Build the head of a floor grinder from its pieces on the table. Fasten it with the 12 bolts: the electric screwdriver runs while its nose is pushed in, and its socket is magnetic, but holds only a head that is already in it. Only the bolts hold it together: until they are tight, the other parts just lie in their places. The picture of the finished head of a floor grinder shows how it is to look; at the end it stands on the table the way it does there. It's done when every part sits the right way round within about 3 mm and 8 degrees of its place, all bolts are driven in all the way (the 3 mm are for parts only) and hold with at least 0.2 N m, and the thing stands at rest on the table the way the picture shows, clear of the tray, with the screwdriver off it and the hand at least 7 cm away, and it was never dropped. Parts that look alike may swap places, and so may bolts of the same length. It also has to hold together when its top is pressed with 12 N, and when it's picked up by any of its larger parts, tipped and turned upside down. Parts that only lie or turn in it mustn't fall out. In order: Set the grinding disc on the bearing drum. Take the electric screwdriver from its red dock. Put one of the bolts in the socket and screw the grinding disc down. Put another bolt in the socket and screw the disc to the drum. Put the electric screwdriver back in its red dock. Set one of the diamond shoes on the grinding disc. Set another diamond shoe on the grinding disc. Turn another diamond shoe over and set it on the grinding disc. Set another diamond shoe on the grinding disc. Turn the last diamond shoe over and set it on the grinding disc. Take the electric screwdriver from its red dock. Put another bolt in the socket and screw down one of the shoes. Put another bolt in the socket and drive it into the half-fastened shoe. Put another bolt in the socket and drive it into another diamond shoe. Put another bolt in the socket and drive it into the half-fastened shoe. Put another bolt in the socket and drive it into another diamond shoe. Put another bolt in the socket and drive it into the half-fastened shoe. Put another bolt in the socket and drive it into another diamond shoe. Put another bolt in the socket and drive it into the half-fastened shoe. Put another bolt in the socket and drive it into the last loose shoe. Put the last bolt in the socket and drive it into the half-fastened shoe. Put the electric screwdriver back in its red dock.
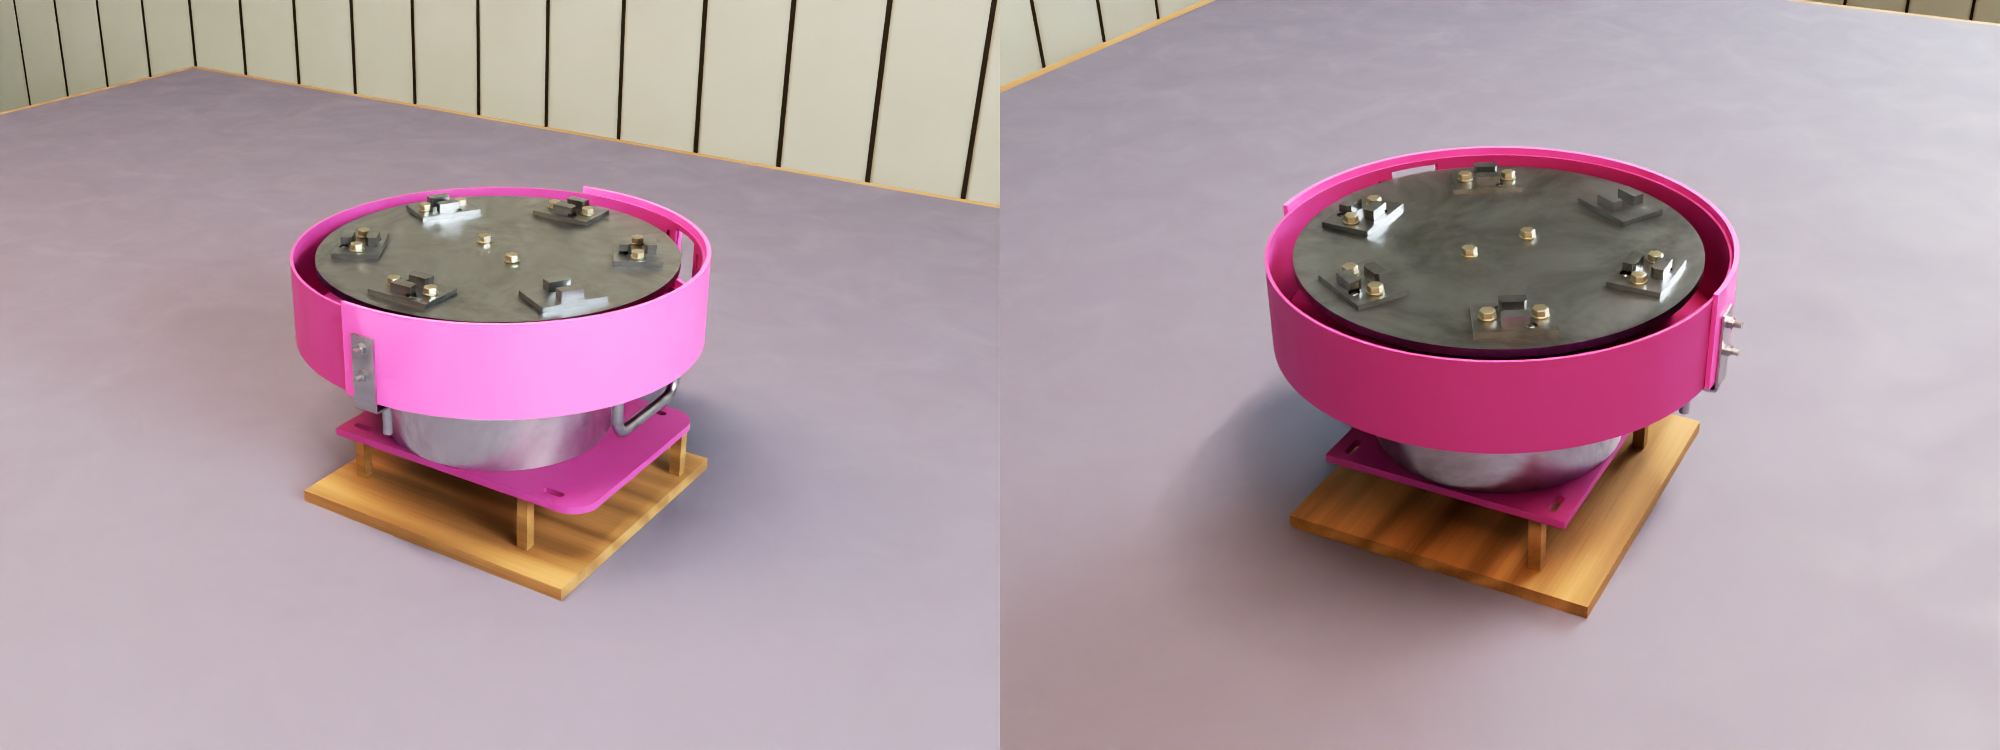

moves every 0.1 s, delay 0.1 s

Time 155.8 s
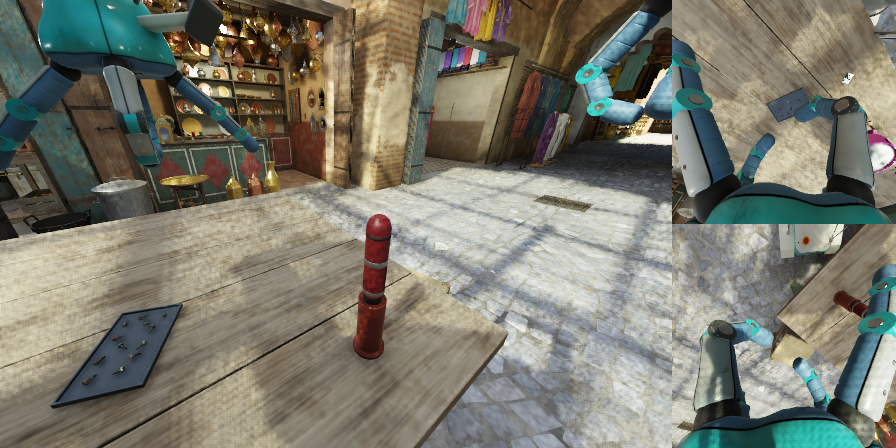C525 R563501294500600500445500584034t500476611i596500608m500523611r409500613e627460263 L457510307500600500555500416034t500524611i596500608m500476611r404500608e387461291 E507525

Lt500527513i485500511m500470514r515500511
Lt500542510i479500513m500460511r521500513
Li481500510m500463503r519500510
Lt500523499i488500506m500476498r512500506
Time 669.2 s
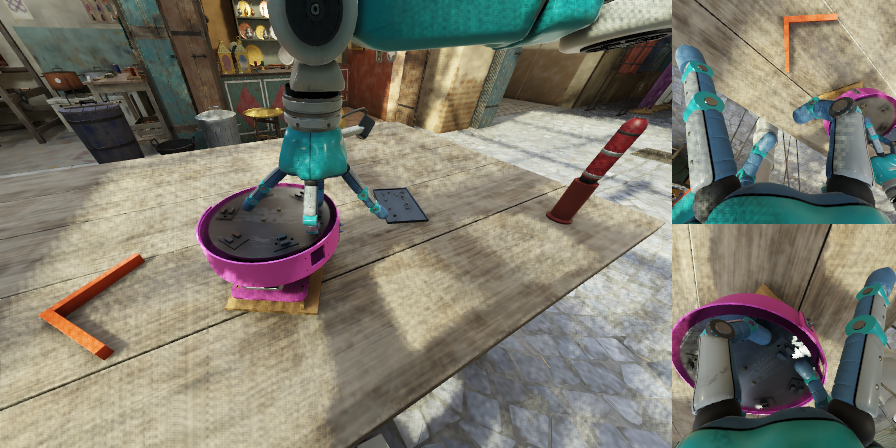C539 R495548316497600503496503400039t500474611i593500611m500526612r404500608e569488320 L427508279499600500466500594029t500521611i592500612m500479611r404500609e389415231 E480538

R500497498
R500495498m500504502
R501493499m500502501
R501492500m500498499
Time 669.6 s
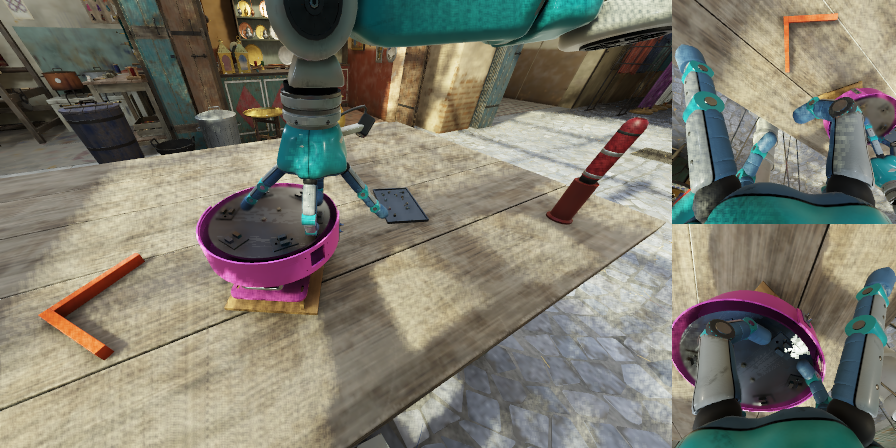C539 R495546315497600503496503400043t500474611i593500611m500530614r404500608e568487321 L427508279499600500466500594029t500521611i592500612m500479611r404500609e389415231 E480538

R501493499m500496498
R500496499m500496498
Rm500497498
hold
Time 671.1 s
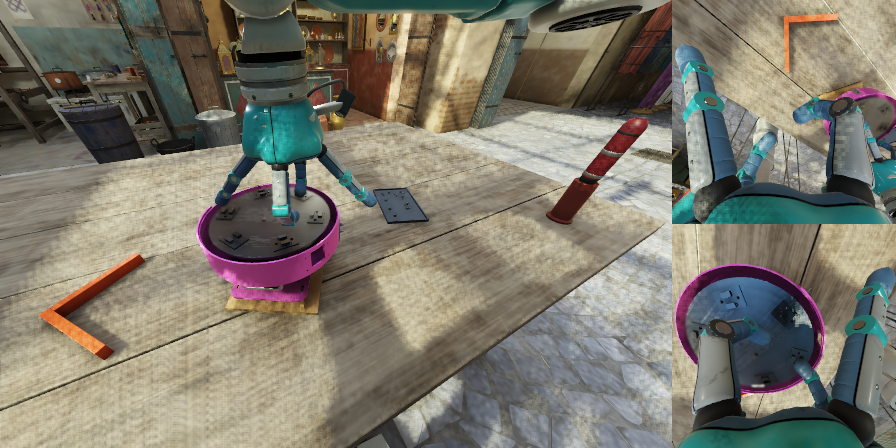C539 R489540311504600505496505400039t500474611i593500611m500526611r404500608e558483321 L427508279499600500466500594029t500521611i592500612m500479611r404500609e390415231 E480538

R500498499
hold
hold
hold
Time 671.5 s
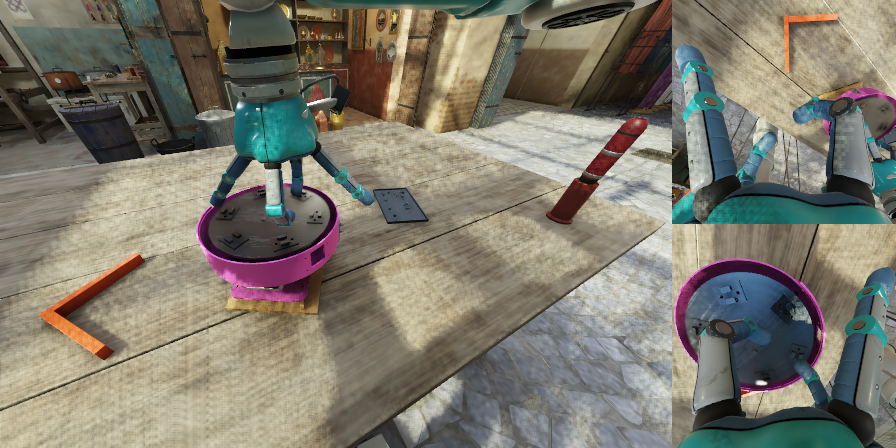C539 R488540310505600505496505400039t500474611i593500611m500526611r404500608e557483320 L427508279499600500466500594029t500521611i592500612m500479611r404500609e389415231 E480538

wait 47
R501495499
R503489500
R509481501
R518473503
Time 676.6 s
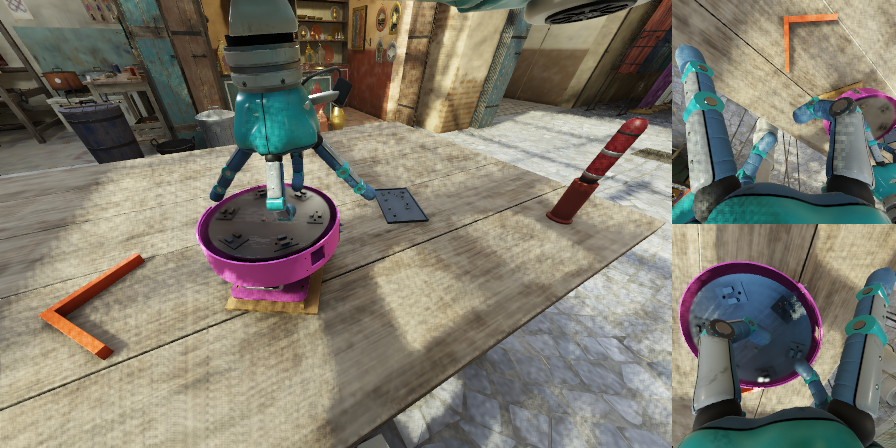C539 R489537310505600505496505400039t500474611i593500611m500526611r404500608e558482321 L427508279499600500466500594029t500521611i592500612m500479611r404500609e390415231 E480538

R528468505499500501500
R537467505498500502500
R543469505498500502500
R545470506e548480498
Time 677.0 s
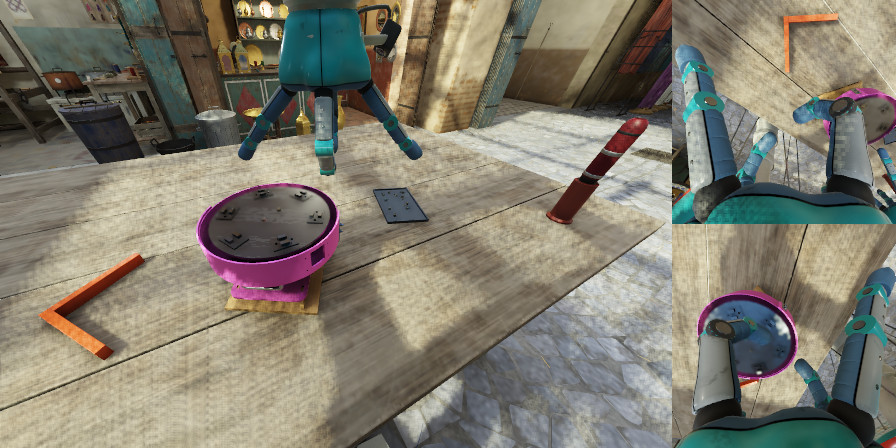C539 R505523313503600503496503400039t500474611i593500611m500526611r404500608e575474323 L427508279499600500466500594029t500521611i592500612m500479611r404500609e389415231 E480538

R544469506499500501500
R541469506498500502500
R535475505
R524483503499500500500
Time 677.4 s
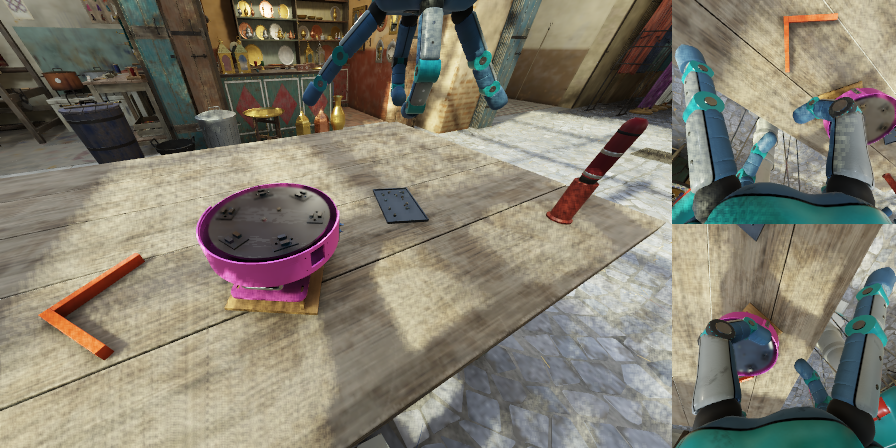C539 R521511315500600501496501400039t500474611i593500611m500526611r404500608e591467320 L427508279499600500466500594029t500521611i592500612m500479611r404500609e389415231 E480538

R513490501
R505495500
hold
hold
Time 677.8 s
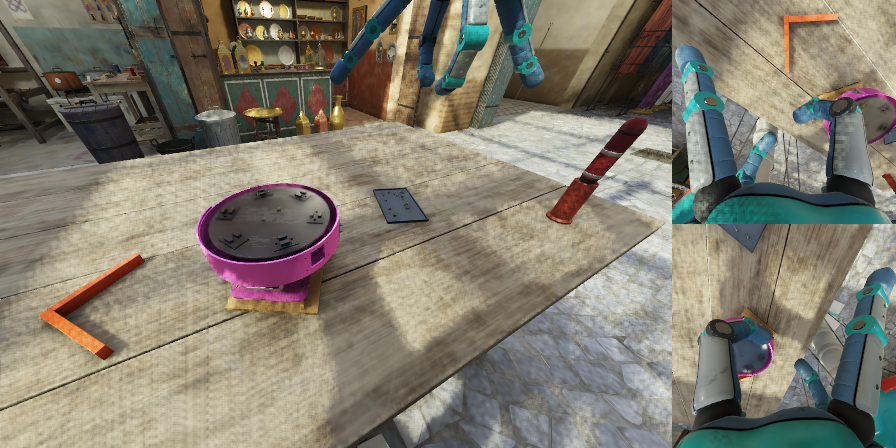C539 R527508316500600500496501400039t500474611i593500611m500526611r404500608e598464318 L427508279499600500466500594029t500521611i592500612m500479611r404500609e389415231 E480538

hold
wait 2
B493500500
B480500500
B467500500
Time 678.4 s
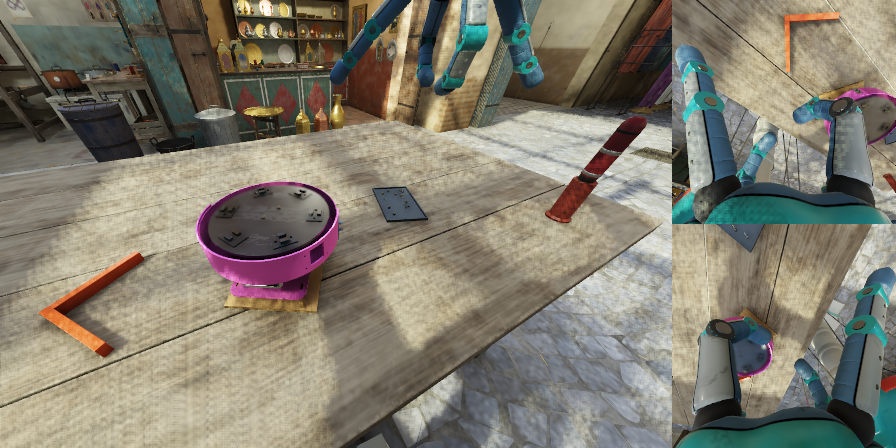C539 R526509316501600500496500400039t500474611i593500611m500526611r404500608e598464318 L427508279499600499466501594029t500521611i592500612m500479611r404500609e390415231 E480538

B455500501
B448500501
B445500500
B444500500
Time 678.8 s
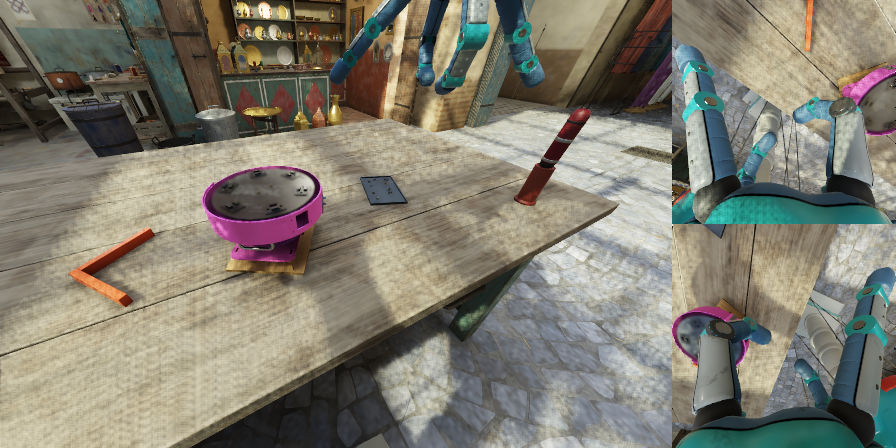C539 R526508316500600501496501400039t500474611i593500611m500526611r404500608e597464321 L427508279499600500466500594029t500521611i592500612m500479611r404500609e388415234 E480538

L500499499 B449500500
B458500500
B471500500
B486500500
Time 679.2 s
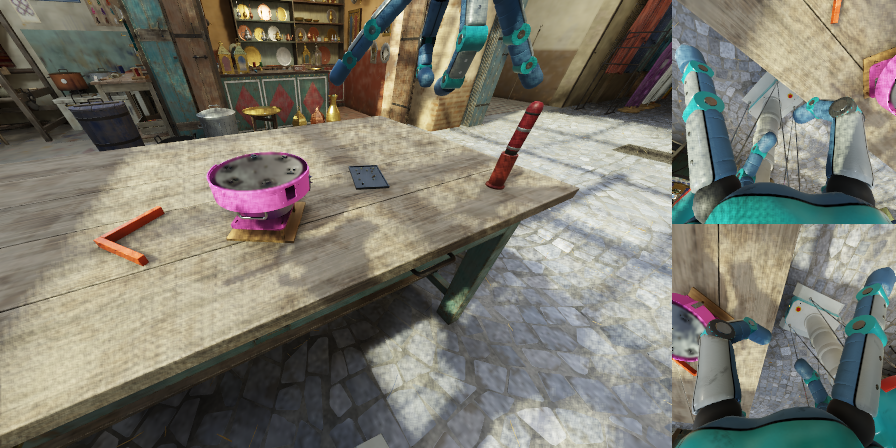C538 R526508316500600501496501400039t500474611i593500611m500526611r404500608e597465320 L427508279499600500466500594029t500521611i592500612m500479611r404500609e389415234 E480538

R501499503 L500500503 B496500497
R503499501499501500500 L502499505500501500500 B499500489
R509498497500503500500 L506498506500502500500 B500500478
R515498495501504501500 L510497507500504500500 B500499468
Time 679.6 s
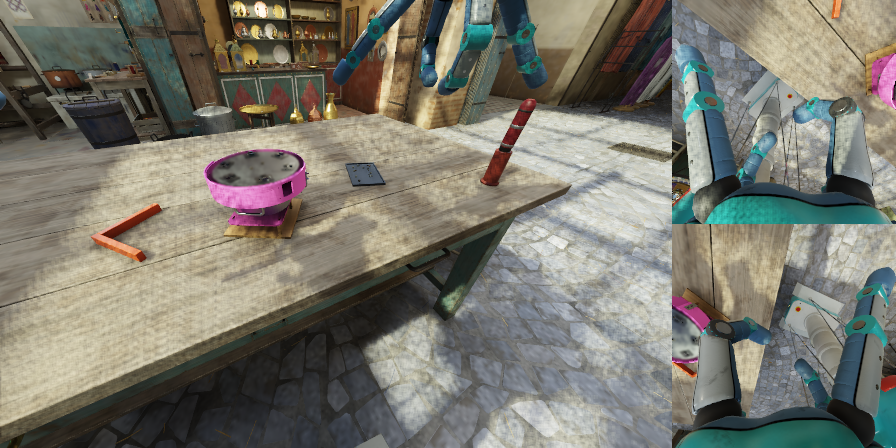C539 R528508316501600500495500400039t500474611i593500611m500526611r404500608e598464318 L428508280499600500467500594029t500521611i592500612m500479611r404500609e390415231 E480538

R516499496500504501500 L512498509500504500500 B501498460
R515499498499504500500 L512499511500504500500 B501497453
R515499498500503499500 L511499512500504500500 B501496446
R514498496500503500500 L510498509500503500500 B501495440
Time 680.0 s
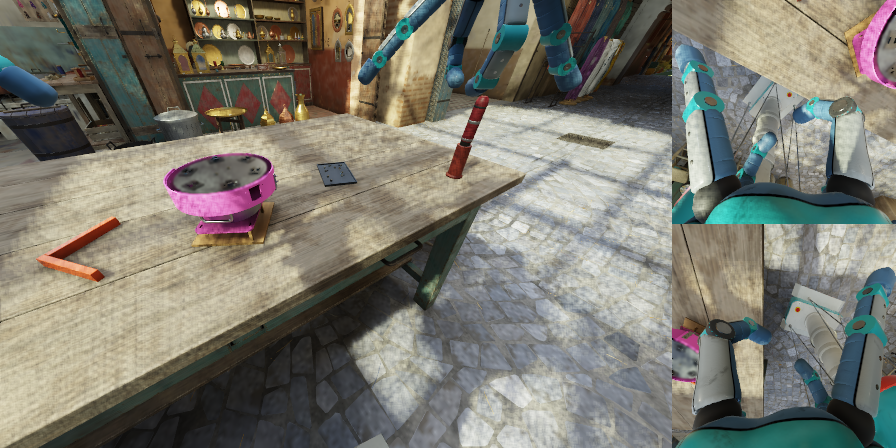C539 R535508314500600500488500401039t500474611i593500611m500526611r404500608e607463313 L433508286499600500474500596029t500521611i592500612m500479611r404500609e394416238 E480538

R513498497500503500500 L510499506500503500500 B501492437
R512499499500502500500 L510499506 B500490433
R512499499500502500500 L510499506501502500500 B500488427
R512498498500502500500 L510498506501502500500 B501486424
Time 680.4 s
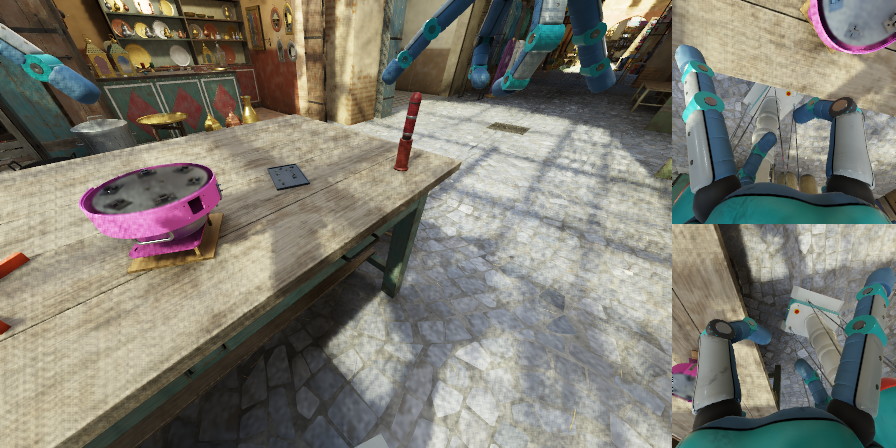C539 R540508314500600500485500401039t500474611i593500611m500526611r404500608e609462314 L437508288499600500477500597029t500521611i592500612m500479611r404500609e396417238 E480538

R511498499500502500500 L510498506500502500500 B503483422
R510499501 L509499505 B503481421
R507499501 L506499503 B503479426
R502498501 L503498499 B504476430
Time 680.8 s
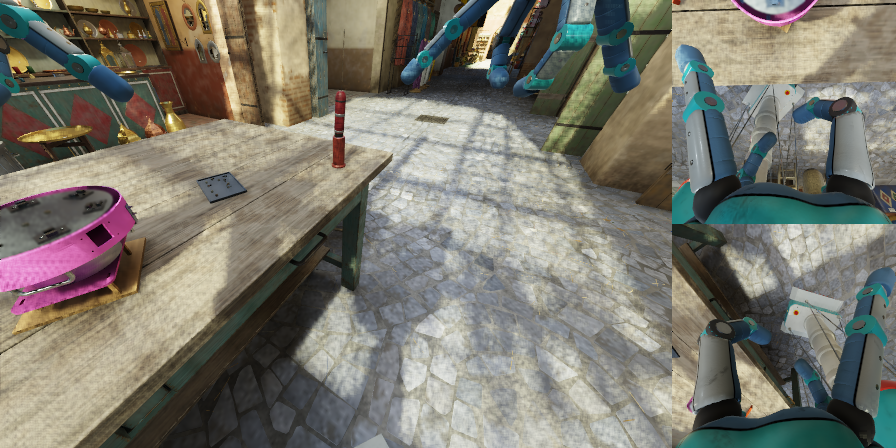C539 R544508314500600500482500402039t500474611i593500611m500526611r404500608e613461311 L441508291499600500479500598029t500521611i592500612m500479611r404500609e398417241 E480538

R500498503500499500500 L501498497500499500500 B503473435
R499499505500498500500 L500499497500498500500 B503471442
R498499503500498500500 L500499496500498500500 B502469441
R499499503500498500500 L501498497500498500500 B502466449
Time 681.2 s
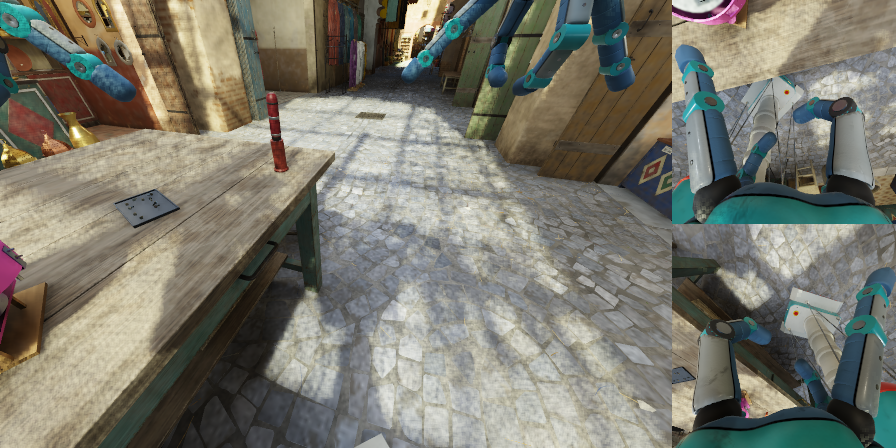C539 R545508315500600500484500401039t500474611i593500611m500526611r404500608e614461310 L442508290499600500477500597029t500521611i592500612m500479611r404500609e399417241 E480538

R497499504500497500500e496498503 L499498496500497500500 B502464457
R494498505500497500500 L497499494500497500500e499496495 B501462466
R490499505500497500500e490501506 L495499492501497500500 B500460477
R490498503500496499500 L493499490500496500500e495501490 B499459478
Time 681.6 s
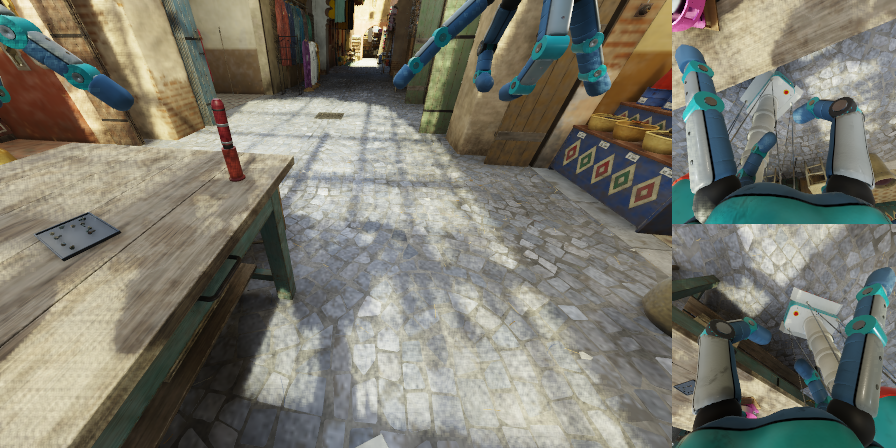C539 R542509317500600500489500401039t500474611i593500611m500526611r404500608e614462309 L441509288499600500473500596029t500521611i592500612m500479611r404500609e399415243 E480538

R495495502 L497496493500497500500 B499458482
R496498502501498500500 L499498495500498500500 B499457490
R493501502500497500500 L496500493500497500500
R491498502500497500500 L494498492500497500500 B503456501
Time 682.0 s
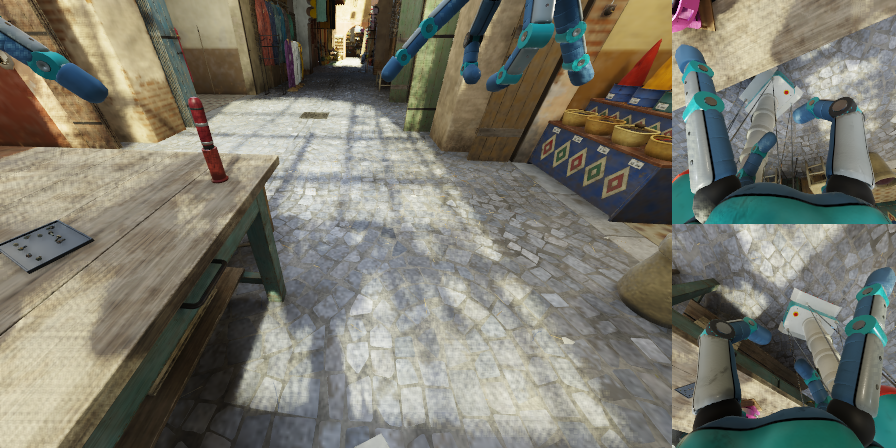C539 R539508319500600500493500400039t500474611i593500611m500526611r404500608e611461310 L439508285499600500469500595029t500521611i592500612m500479611r404500609e398414240 E480538

R493498501500498500500 L496498493500498500500 B512456502
R493500504500498501500 L497500497500498500500 B521456513
R489501507500497500500 L492501497500497500500 B528457518
R488499503500497500500 L491499494 B536458521
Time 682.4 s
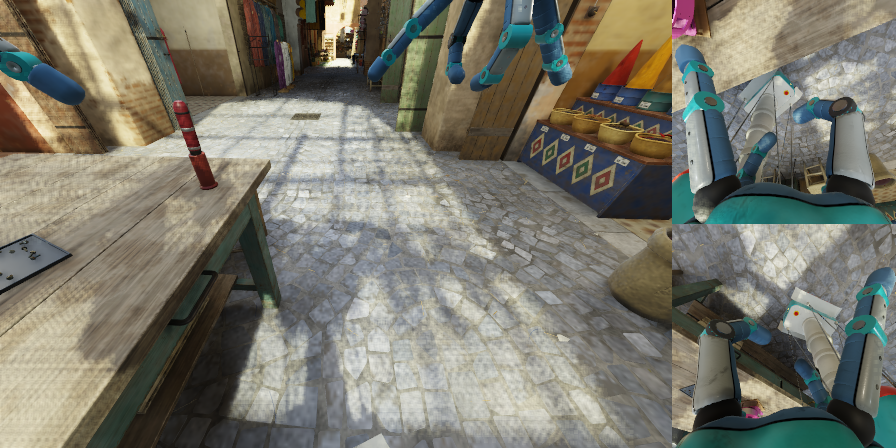C539 R536508320500600500497500400039t500474611i593500611m500526611r404500608e608462311 L437508282499600500465500594029t500521611i592500612m500479611r404500609e397414236 E480538

R492498500 L495498494500498500500 B542458522
R496498500500499500500 L498498496 B549459522
R497499501 L497499499 B555460522
R497499501 B560462522
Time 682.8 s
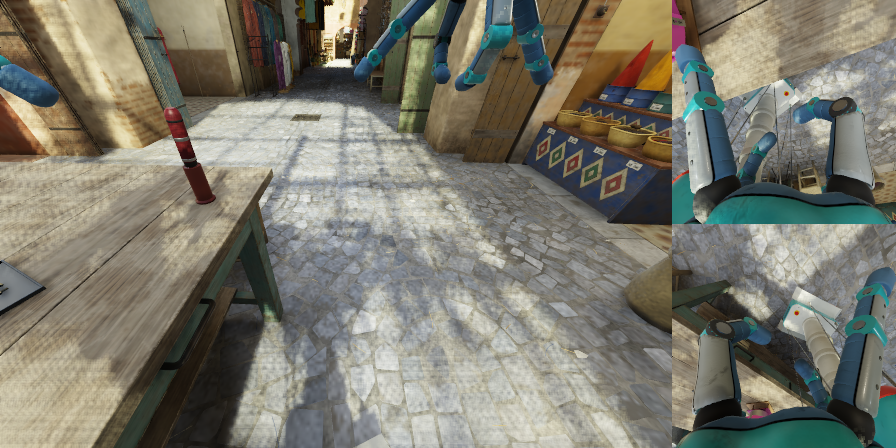C538 R533508321500600501499501400039t500474611i593500611m500526611r404500608e605462312 L435508280499600500463499593029t500521611i592500612m500479611r404500609e395413233 E480538

R497499500 L498499500 B563463521
L499498498 B566464521
R499498498 L498498498 B566465522
R497498498 L498499498 B566466522
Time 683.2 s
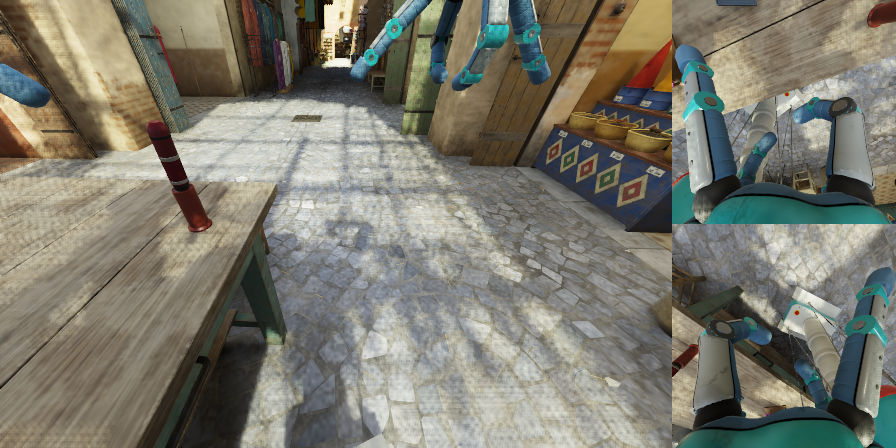C539 R532508320500600500499500400039t500474611i593500611m500526611r404500608e605462312 L434508280499600500463500593029t500521611i592500612m500479611r404500609e395413231 E480538

R497498497 L498498497 B566467522
R498499499 L498498499 B564468522
R499498498 L498498498 B561469522
R498498498 L498498497 B556470522
